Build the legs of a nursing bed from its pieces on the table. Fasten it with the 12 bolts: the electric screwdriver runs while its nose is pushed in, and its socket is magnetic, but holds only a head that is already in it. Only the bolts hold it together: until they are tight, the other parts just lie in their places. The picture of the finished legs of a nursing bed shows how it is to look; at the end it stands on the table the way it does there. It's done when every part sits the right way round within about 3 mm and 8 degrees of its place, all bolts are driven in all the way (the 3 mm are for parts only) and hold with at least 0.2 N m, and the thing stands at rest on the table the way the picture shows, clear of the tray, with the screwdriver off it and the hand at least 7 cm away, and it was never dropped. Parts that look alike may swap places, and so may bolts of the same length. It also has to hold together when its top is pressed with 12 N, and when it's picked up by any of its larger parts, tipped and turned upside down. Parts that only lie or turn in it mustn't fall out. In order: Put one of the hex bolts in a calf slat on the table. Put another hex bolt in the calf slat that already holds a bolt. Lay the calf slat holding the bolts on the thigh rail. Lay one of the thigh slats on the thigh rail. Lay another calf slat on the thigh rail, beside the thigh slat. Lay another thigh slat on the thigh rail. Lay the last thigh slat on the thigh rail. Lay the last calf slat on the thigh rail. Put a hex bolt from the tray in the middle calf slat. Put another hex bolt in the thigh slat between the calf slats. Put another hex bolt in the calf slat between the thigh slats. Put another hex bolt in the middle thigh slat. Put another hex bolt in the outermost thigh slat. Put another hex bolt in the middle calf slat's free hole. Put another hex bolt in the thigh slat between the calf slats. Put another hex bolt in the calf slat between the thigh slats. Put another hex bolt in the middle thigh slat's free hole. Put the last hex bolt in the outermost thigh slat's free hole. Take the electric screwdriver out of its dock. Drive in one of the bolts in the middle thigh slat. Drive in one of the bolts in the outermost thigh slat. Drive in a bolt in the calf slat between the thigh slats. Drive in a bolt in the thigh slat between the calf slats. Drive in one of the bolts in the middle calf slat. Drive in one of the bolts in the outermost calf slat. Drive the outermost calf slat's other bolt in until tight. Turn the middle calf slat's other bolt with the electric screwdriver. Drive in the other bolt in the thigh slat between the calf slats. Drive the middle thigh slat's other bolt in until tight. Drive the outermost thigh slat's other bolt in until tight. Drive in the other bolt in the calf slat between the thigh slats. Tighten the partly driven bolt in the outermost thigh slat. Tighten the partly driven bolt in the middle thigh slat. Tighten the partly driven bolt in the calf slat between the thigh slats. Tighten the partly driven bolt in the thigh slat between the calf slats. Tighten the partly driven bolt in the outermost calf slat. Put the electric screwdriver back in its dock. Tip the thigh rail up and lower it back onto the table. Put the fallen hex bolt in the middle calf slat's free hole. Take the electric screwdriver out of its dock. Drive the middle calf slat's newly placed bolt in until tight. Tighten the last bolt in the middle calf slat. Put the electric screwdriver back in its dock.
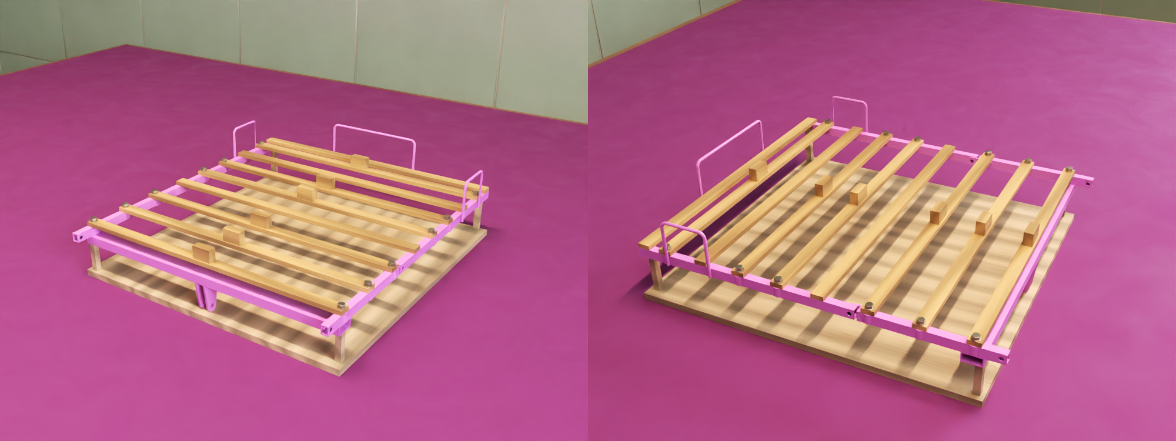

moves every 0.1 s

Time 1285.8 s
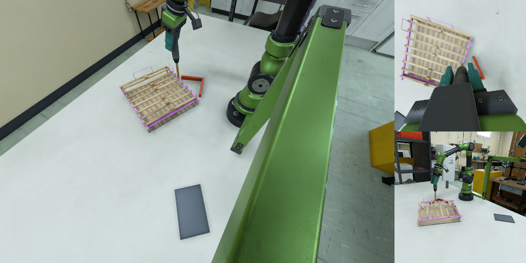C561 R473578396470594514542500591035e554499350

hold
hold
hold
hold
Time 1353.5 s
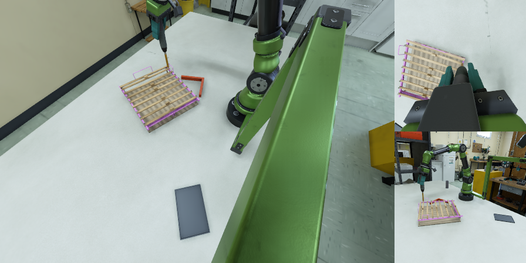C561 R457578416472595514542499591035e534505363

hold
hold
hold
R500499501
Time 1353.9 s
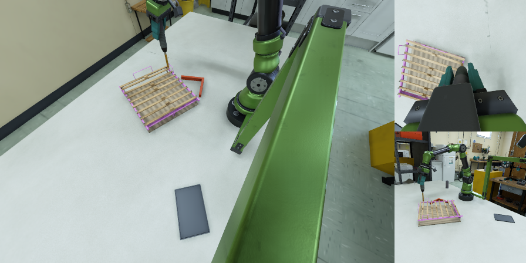C561 R457578416472595514542499591035e534505363

hold
hold
R501500500
hold
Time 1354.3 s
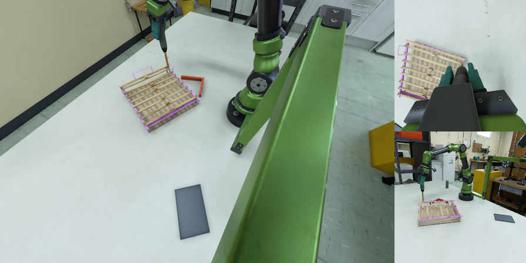C561 R457578417471595514542499591035e533505363

hold
R500499500
hold
hold
hold
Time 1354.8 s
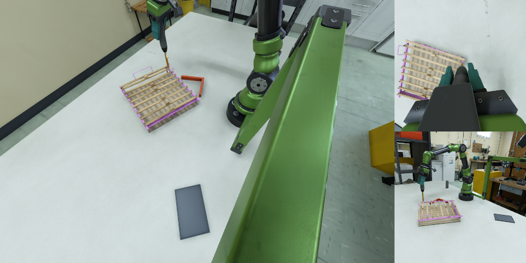C561 R457578417472595514542499591035e533505363

hold
hold
hold
hold
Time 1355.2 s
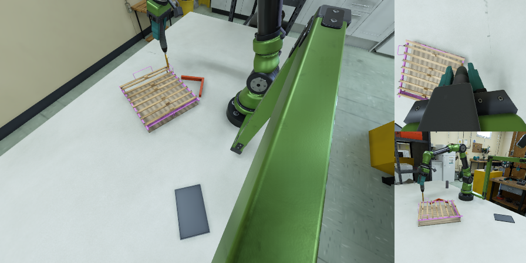C561 R457578417472595514542499591035e533505363

hold
hold
hold
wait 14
R500500500
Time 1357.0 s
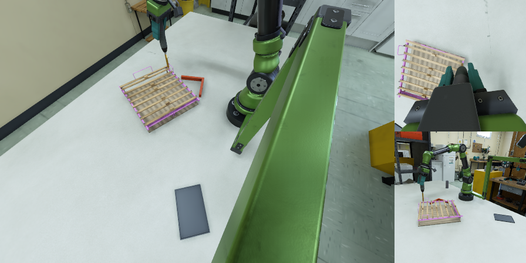C561 R457578417472595514542499591035e533505363

hold
R500501500
R500502500
R500503500
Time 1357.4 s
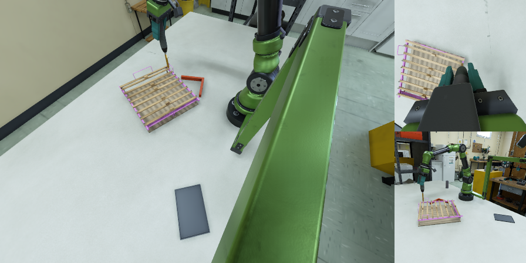C561 R457579417472595514542499591035e533505363

R500504500
R500505500
R501506500
hold
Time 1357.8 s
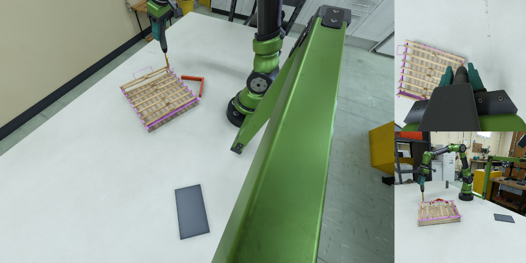C561 R457579417472595514542499591035e533505363

R501505500
hold
R500505500
hold
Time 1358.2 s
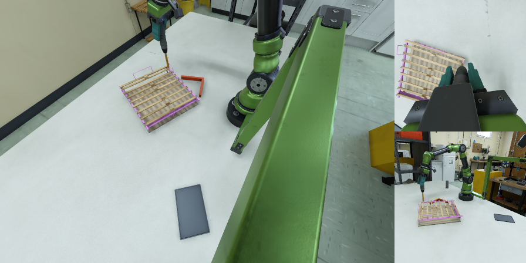C561 R457579417471595514542499591035e533505363

hold
hold
hold
hold
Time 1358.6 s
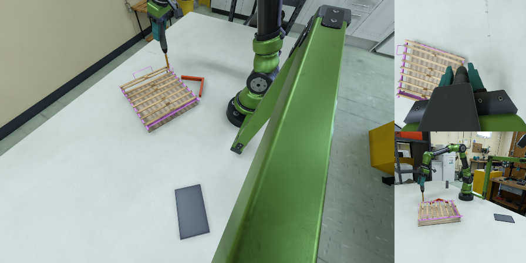C561 R457580417471595514542499591035e533505363

hold
hold
hold
hold
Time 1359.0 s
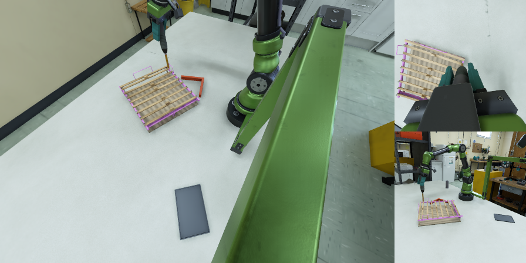C561 R457580417471595514542499591035e533505363

hold
hold
hold
R500501500
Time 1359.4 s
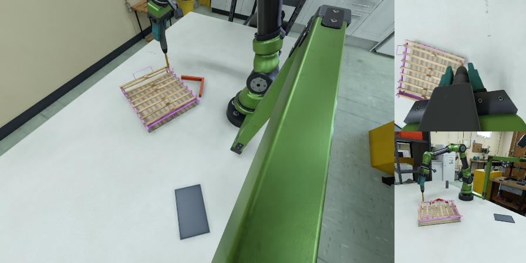C561 R457580417471595514542499591035e533505363

R500499500
R501499500
hold
hold
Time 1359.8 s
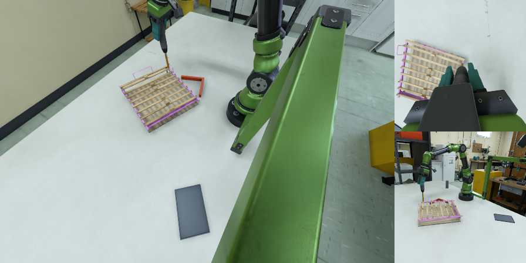C561 R457579417471595514542499591035e534505363

R500500500
R500500500500499499500
hold
hold
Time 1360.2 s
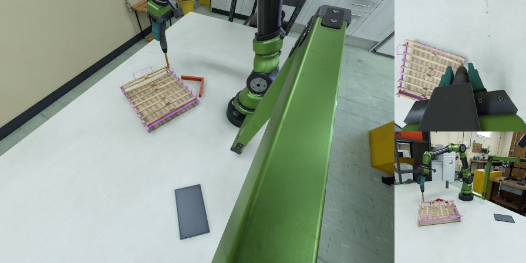C561 R457579417471595514542499591035e533505363

hold
hold
hold
R500499500
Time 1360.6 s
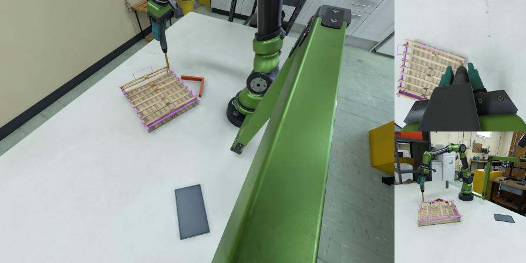C561 R457579417471595514542499591035e533505363

R500498501
R500496500
R499493499
R495492497
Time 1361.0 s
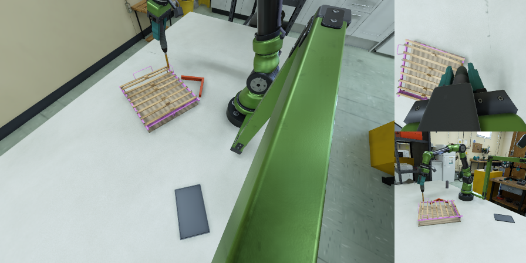C561 R457579417472595514542499591035e533505363

R493494496
hold
hold
hold
hold
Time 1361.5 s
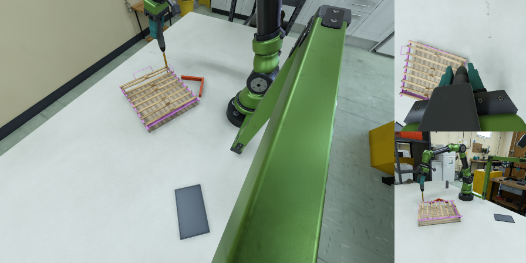C561 R455577416472595514542499591035e533505363

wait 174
R497497498
R493493495
R484489488500498500500
R474485481500496500500
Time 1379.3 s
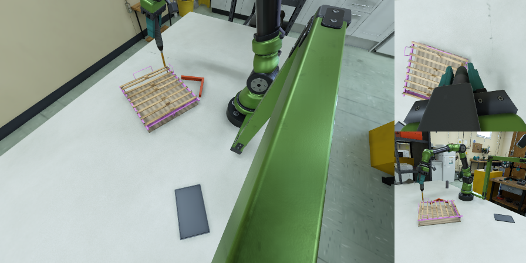C561 R452575413472595514541499591035e531505362

R466485475500496500500
R463487473500496500500
R460491471500495500500e476510495
R458494470500495501500
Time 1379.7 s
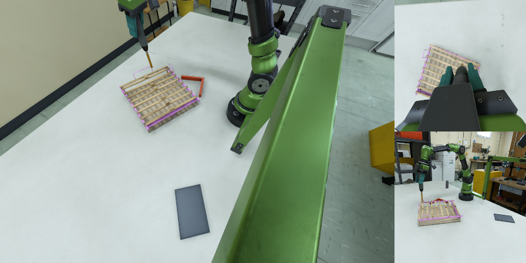C561 R437569402471595512535499594035e523509361

R456497469500495501500
R455499470500495500500
R457503469500495500500
R460507469500495501500
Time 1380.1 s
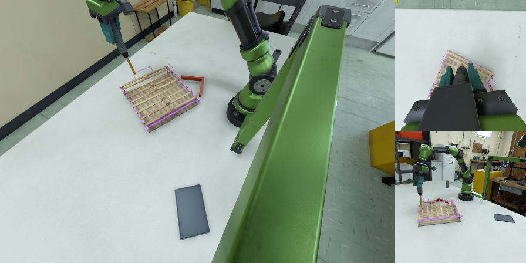C561 R418569389471595510528499596035e509517360

R464511473500495501500
R470513478500496500500
R479512485
R489509492500499501500
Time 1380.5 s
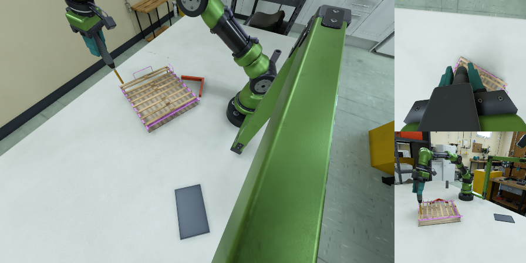C561 R406575379470595508523499597035e498528358

R496505498
R499501499
hold
hold
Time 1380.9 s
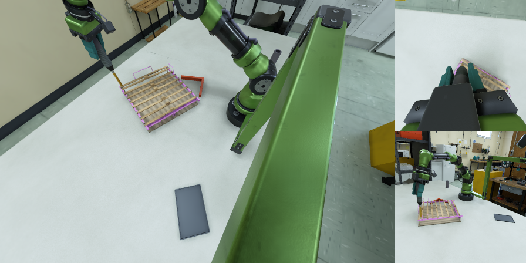C561 R404576379469595508523499597035e498528358

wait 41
R500500498
R499500496
R498500495
R498501495
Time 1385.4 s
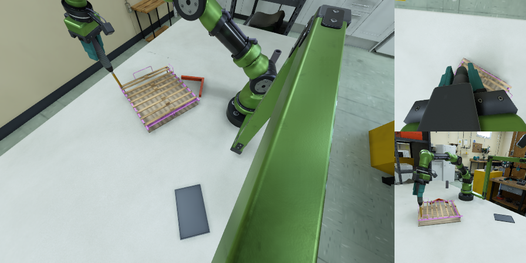C561 R404577377469595508523499597035e498528357

R499501497
R500501498
R501501500
R501501500
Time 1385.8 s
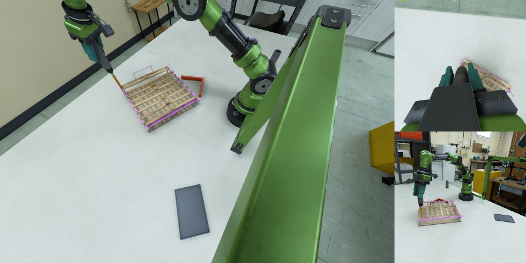C561 R404578376469595508523499597035e498528357

R500501500
R500501499
hold
hold
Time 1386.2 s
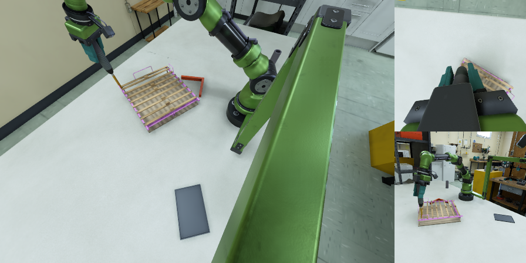C561 R404578376469595508523499597035e498528357

R501499501
R501499502
R501500503
R501500503
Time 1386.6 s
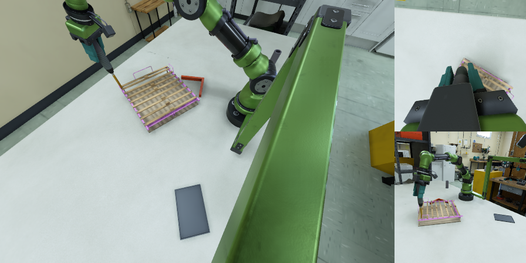C561 R404578377469595508523499597035e498528357

R501498502
R501496501
hold
hold
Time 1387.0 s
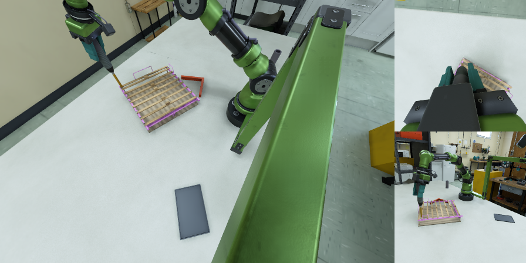C561 R404577377469595508523499597035e498528357

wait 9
R500499500500499500500
R499497501500496500500
R498496501500494500500
R497497501500492500500
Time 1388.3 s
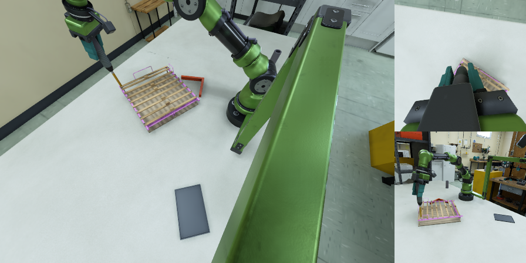C561 R404577378469595506518499598035e497529358

R497498500500492500500
R498498501500495500500
hold
hold
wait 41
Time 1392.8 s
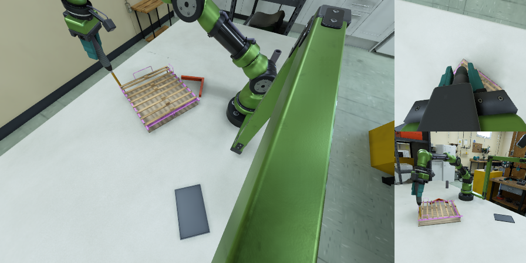C561 R403576378468595504510499599035e496530360

R501500499
R502500497
R502500496
R502501495
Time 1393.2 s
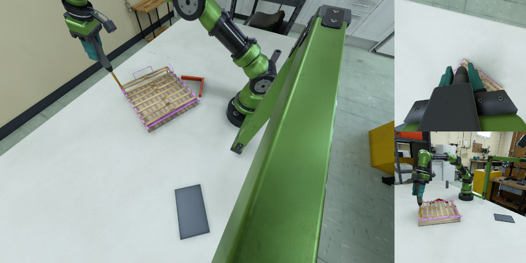C561 R403577377468595504510499599035e497529359

R502501496
R502501498
R501501500
R500501500
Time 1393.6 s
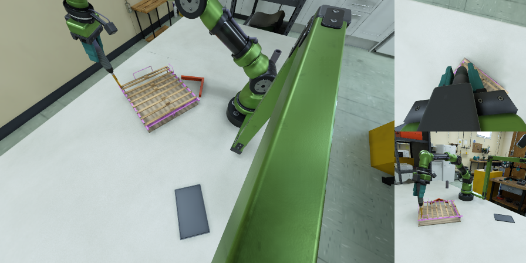C561 R404577376468595504510499599035e498528358

R500501500
R500502499
hold
R501500499
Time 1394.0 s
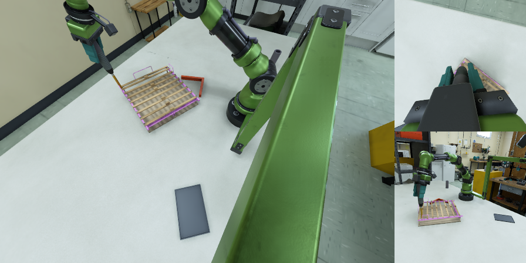C561 R404578376468595504510499599035e498528358

R501500501
hold
R501500502
R501500503
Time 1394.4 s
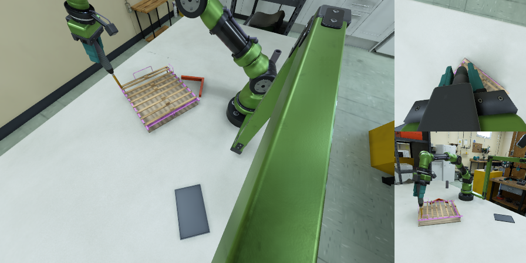C561 R404578376468595504510500599035e498528359

R502499503
R501497503
R501496502
R500496501
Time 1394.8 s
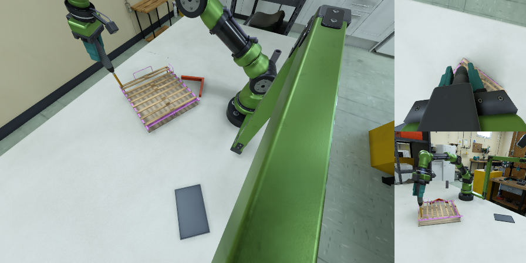C561 R404577377469595504510499599035e498528359

hold
hold
hold
hold
hold
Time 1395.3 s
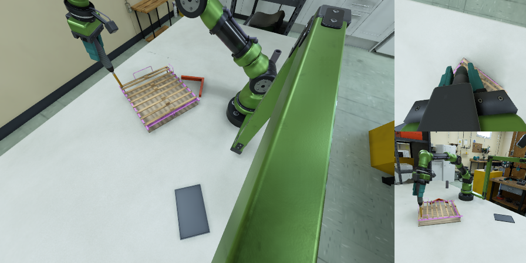C561 R404577377469595504510499599035e498528359

hold
hold
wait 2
R500498500500501500500
R499497501500502500500
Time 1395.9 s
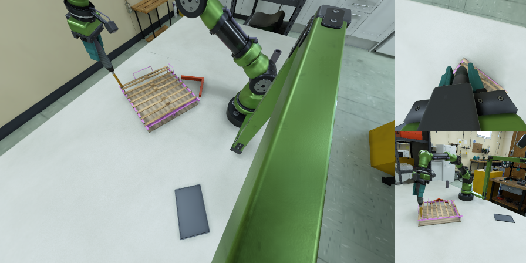C561 R404577377469595504510499599035e498528359

R497497502500503500500
R497498503500504500500
R498498502
hold
